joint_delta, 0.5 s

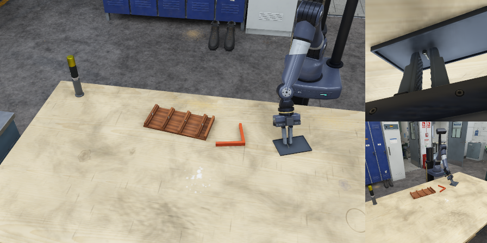R joints 19 45 100 70 21 78, 558 -95 21, 52 17 -84, -32 95 0, 13. Torso joints 430. Base. Camera 1851 -291 1256, -73 -16 -67, -19 98 -2

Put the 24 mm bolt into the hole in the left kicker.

R498506495504498497489 B500500500
